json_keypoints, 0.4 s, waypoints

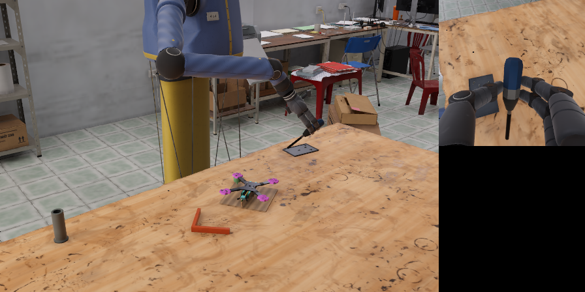R 753 -3 158, 31 50 -81, 86 -51 2, 28, tips 0 -26 176, 15 24 177, -15 24 178. Base. Camera 1926 -1695 893, -67 64 -38, 69 72 0
{"arm": {"points": [715.1, -62.9, 255.5, 732.3, 9.0, 158.0, 773.2, -15.4, 158.9], "thumb": [0.0, -26.1, 176.4], "index": [15.2, 24.4, 177.4], "middle": [-15.2, 23.8, 177.8]}, "base": [0.0, 0.0, 0.000]}

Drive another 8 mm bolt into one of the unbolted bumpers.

{"arm": {"points": [699.9, 42.3, 242.2, 716.8, 112.7, 145.1, 746.6, 98.9, 145.8], "thumb": [0.0, -3.7, 168.1], "index": [15.2, 3.9, 169.7], "middle": [-15.2, 5.8, 171.7]}}
